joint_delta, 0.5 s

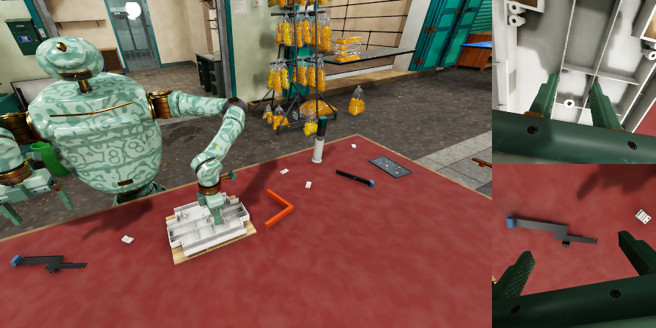R joints 126 43 -101 122 137 -103 109, 442 -160 172, 0 0 -100, 0 100 0, 110. L joints 106 53 -104 99 116 -92 -17, 541 290 31, 0 0 -100, 100 -1 0, 40. Torso joints 195. Base. Camera 1084 188 598, -77 32 -55, 41 91 -5

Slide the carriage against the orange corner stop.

L506561492509501502571490
